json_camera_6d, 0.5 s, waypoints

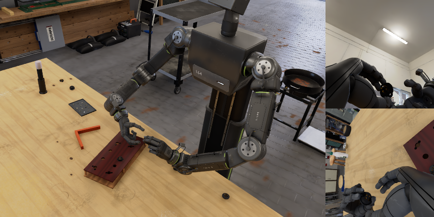R -98 116 1276, 91 30 -29, -34 93 -12, 42, tips 13 12 105, 20 67 105, 6 66 105, -8 34 55, -18 33 50. L -67 135 1252, -92 -30 25, 9 45 89, 20, tips 13 -21 105, 20 -56 106, 6 -52 105, -9 -35 50, -18 -34 46. Base. Camera 1787, 8 -82 -57
{"right": {"position": [-0.098, 0.116, 1.276], "rotation": [-0.230, -0.211, -0.950, -0.344, 0.931, -0.123], "gripper": 0.042, "thumb": [0.013, 0.012, 0.105], "index": [0.020, 0.067, 0.105], "middle": [0.006, 0.066, 0.105], "ring": [-0.008, 0.034, 0.055], "little": [-0.018, 0.033, 0.050]}, "left": {"position": [-0.067, 0.135, 1.252], "rotation": [0.374, -0.842, 0.390, 0.093, 0.452, 0.887], "gripper": 0.020, "thumb": [0.013, -0.021, 0.105], "index": [0.020, -0.056, 0.106], "middle": [0.006, -0.052, 0.105], "ring": [-0.009, -0.035, 0.050], "little": [-0.018, -0.034, 0.046]}, "base": [0.000, 0.000, 0.000]}

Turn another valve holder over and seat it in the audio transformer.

{"right": {"position": [-0.086, 0.126, 1.260], "rotation": [-0.216, -0.196, -0.957, -0.320, 0.940, -0.120], "gripper": 0.042, "thumb": [0.013, 0.012, 0.105], "index": [0.020, 0.067, 0.105], "middle": [0.005, 0.066, 0.105], "ring": [-0.008, 0.034, 0.055], "little": [-0.017, 0.033, 0.049]}, "left": {"position": [-0.067, 0.135, 1.252], "rotation": [0.374, -0.842, 0.390, 0.093, 0.452, 0.887], "gripper": 0.005, "thumb": [0.014, -0.027, 0.104], "index": [0.019, -0.052, 0.105], "middle": [0.005, -0.051, 0.105], "ring": [-0.009, -0.035, 0.049], "little": [-0.017, -0.034, 0.046]}, "base": [0.000, 0.000, 0.000]}
